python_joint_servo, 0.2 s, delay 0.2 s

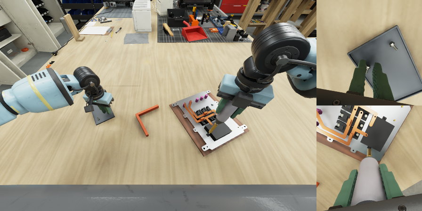R joints 122 53 -84 123 -83 96 95, 419 -223 204, 0 0 -100, -42 -91 0, 36. L joints 101 45 -85 91 -103 82 -145, 545 264 30, 0 0 -100, 20 98 0, 13. Torso joints 388. Base. Head 0 52. Camera 197 0 523, 61 0 -79, 0 -100 0
right.servo_j([2.125, 0.929, -1.462, 2.153, -1.449, 1.682, 1.665])
right.gripper.move(0.036)
left.servo_j([1.765, 0.779, -1.492, 1.588, -1.789, 1.440, -2.529])
left.gripper.move(0.013)
torso.move(0.388)
base.move(0.000, 0.000, 0.000)
head.move(-0.001, 0.909)

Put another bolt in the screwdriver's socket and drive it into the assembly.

right.servo_j([2.100, 0.933, -1.472, 2.161, -1.477, 1.664, 1.666])
right.gripper.move(0.020)
left.servo_j([1.765, 0.779, -1.491, 1.589, -1.788, 1.440, -2.527])
